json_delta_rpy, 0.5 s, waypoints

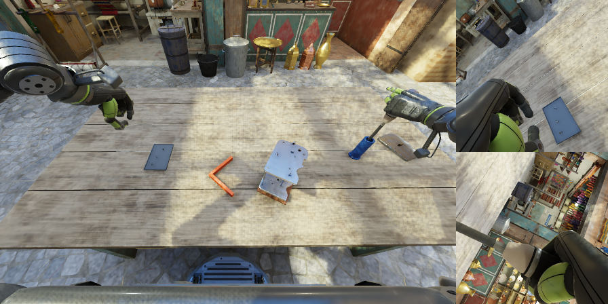R 609 -598 244, 83 -49 -27, 51 86 1, 0, tips 15 43 122, 21 49 125, 4 44 121, -12 47 122, -27 89 109. L 452 278 285, 0 0 -100, -100 0 0, 4, tips 17 -33 107, 18 -61 108, 7 -43 74, -10 -40 66, -21 -39 60. Base. Head 0 50. Camera 99 -2 580, 64 0 -77, 0 -100 0

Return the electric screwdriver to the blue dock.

{"right": {"position": {"x": 0.0, "y": -0.4, "z": -9.7}, "rotation": {"roll": 0.1, "pitch": 0.2, "yaw": 0.0}, "thumb": {"thumb_x": 6.5, "thumb_y": 22.2, "thumb_z": -9.2}, "index": {"index_x": -3.0, "index_y": -25.7, "index_z": -14.6}, "middle": {"middle_x": 0.2, "middle_y": -1.0, "middle_z": -0.5}, "ring": {"ring_x": -0.1, "ring_y": 0.2, "ring_z": 0.1}, "little": {"little_x": 0.2, "little_y": 0.1, "little_z": 0.2}}, "left": {"position": {"x": 0.0, "y": 0.4, "z": -0.1}, "thumb": {"thumb_x": -0.1, "thumb_y": -0.1, "thumb_z": 0.0}, "index": {"index_x": -0.2, "index_y": 0.0, "index_z": 0.0}, "middle": {"middle_x": 0.0, "middle_y": -0.2, "middle_z": 0.0}, "ring": {"ring_x": 0.0, "ring_y": -0.1, "ring_z": -0.7}, "little": {"little_x": 0.2, "little_y": 0.0, "little_z": 0.1}}, "base": {"forward": 0.0, "left": 0.1, "turn_left": 0.0}}
